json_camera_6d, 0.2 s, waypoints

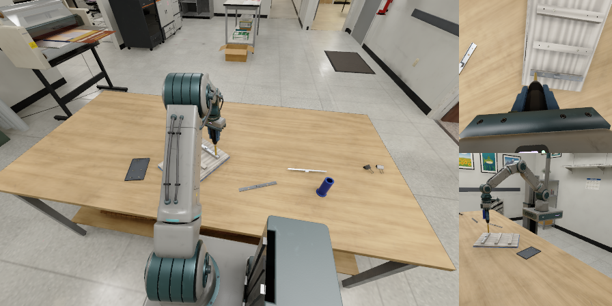R -75 -79 925, 0 69 72, -87 -36 34, 30. Base. Head -80 47. Camera 784, 0 -68 -73
{"arm": {"position": [-0.075, -0.079, 0.925], "rotation": [-0.496, 0.629, -0.599, -0.869, -0.358, 0.342], "gripper": 0.030}, "base": [0.000, 0.000, 0.000], "head": [-1.395, 0.816]}

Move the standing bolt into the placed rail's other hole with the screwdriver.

{"arm": {"position": [-0.075, -0.080, 0.923], "rotation": [-0.495, 0.632, -0.596, -0.869, -0.357, 0.343], "gripper": 0.020}, "base": [0.000, 0.000, 0.000], "head": [-1.395, 0.816]}
